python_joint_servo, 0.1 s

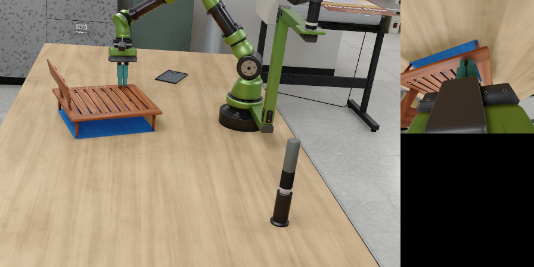R joints 15 34 -6 91 -5 74 31, 430 -110 92, -4 21 -98, -98 -17 0, 6. Camera 432 1802 748, -14 -90 -40, -99 11 10
arm.servo_j([0.266, 0.591, -0.107, 1.588, -0.079, 1.293, 0.534])
arm.gripper.move(0.006)

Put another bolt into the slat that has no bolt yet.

arm.gripper.move(0.021)
